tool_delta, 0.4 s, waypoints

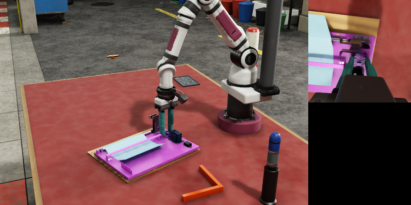R 36 658 1300, 0 100 -1, 77 0 64, 28. Camera 1456, -1 38 92, 100 2 0

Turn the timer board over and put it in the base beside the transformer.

R500500498500500500472
